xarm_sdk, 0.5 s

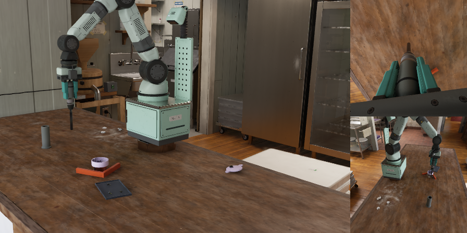R 410 -96 292, 1 0 -100, -100 8 -1, 31. Camera 1214 1442 597, -66 -71 -23, -74 68 1
arm.set_servo_cartesian([409.8, -96.4, 292.2, -179.6, -0.2, -94.8])
arm.set_gripper_position(280)

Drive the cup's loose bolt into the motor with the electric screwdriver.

arm.set_servo_cartesian([400.1, 14.7, 278.2, -179.4, 0.1, -83.1])
arm.set_gripper_position(0)
